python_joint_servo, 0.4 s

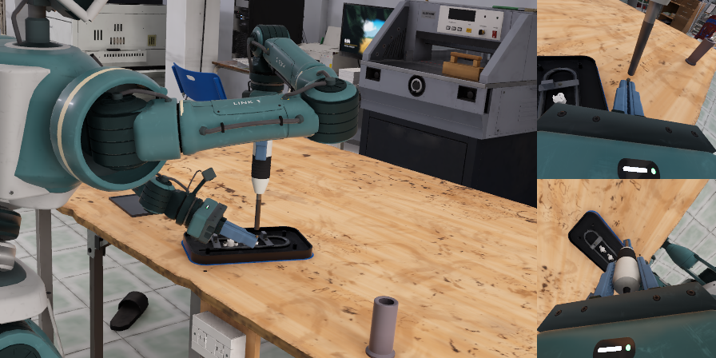R joints 98 35 -80 105 -79 102 -59, 425 -121 248, 0 1 -100, -77 -64 -1, 37. L joints 60 23 -102 112 -16 -44 -97, 417 -110 62, 60 -72 -35, -77 -64 0, 2. Torso joints 332. Base. Camera -485 -1133 592, 65 71 -28, 75 -66 6
right.servo_j([1.715, 0.617, -1.398, 1.828, -1.387, 1.787, -1.025])
right.gripper.move(0.037)
left.servo_j([1.048, 0.405, -1.781, 1.956, -0.282, -0.773, -1.685])
left.gripper.move(0.002)
torso.move(0.332)
base.move(0.000, 0.000, 0.000)

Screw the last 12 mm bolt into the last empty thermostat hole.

right.servo_j([1.700, 0.622, -1.406, 1.833, -1.403, 1.775, -1.029])
right.gripper.move(0.000)
left.servo_j([1.050, 0.405, -1.781, 1.958, -0.280, -0.775, -1.686])
left.gripper.move(0.003)
